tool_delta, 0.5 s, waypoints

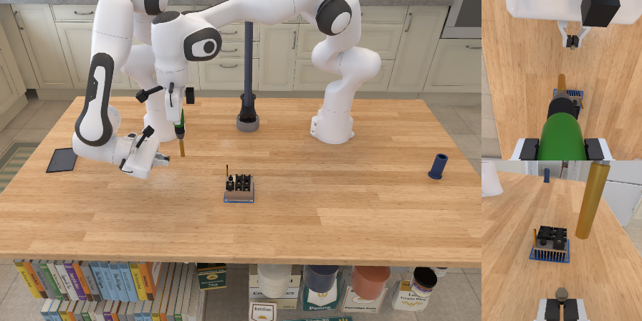R -245 742 969, 97 25 -2, 1 -11 -99, 3. L -184 564 954, 0 100 0, -6 0 100, 35. Camera 894, 0 61 79, 100 0 0

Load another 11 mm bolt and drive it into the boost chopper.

R509516550499501512498 L500500499500500500465
